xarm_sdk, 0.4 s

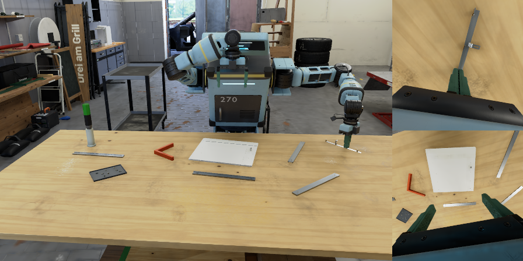R 430 -39 365, 0 0 -100, 0 100 0, 110. L 296 561 17, 0 0 -100, -67 74 0, 0. Base. Camera 1878 -57 681, -93 -10 -35, -10 100 -2
right.set_servo_cartesian([430.4, -38.7, 364.8, 180.0, 0.0, -180.0])
right.set_gripper_position(850)
left.set_servo_cartesian([296.5, 561.4, 17.5, 179.9, 0.0, -137.6])
left.set_gripper_position(3)
base.move(0.0, 0.0, 0.0)

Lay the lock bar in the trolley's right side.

left.set_servo_cartesian([297.0, 559.5, 30.1, 179.9, 0.0, -137.8])
left.set_gripper_position(0)
base.move(-0.2, -0.2, 0.0)
